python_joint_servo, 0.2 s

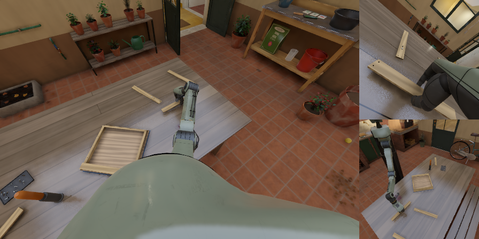R joints 20 36 61 23 -66 -43, 770 -158 49, 2 -3 -100, 95 32 1, 18, tips 19 28 149, 20 77 150, 9 54 76, -13 52 67. Torso joints 629. Base. Head -12 57. Camera 99 -15 836, 54 -12 -84, -21 -98 0
arm.servo_j([0.350, 0.623, 1.062, 0.410, -1.152, -0.753])
arm.gripper.move(0.018)
arm.move_thumb(0.019, 0.028, 0.149)
arm.move_index(0.020, 0.077, 0.150)
arm.move_middle(0.009, 0.054, 0.076)
arm.move_ring(-0.013, 0.052, 0.067)
torso.move(0.629)
base.move(0.000, 0.000, 0.000)
head.move(-0.216, 0.990)

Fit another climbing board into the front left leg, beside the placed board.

arm.servo_j([0.336, 0.600, 1.112, 0.391, -1.166, -0.715])
arm.gripper.move(0.003)
arm.move_thumb(0.020, 0.044, 0.145)
arm.move_index(0.022, 0.063, 0.146)
arm.move_middle(0.008, 0.053, 0.076)
arm.move_ring(-0.013, 0.052, 0.068)
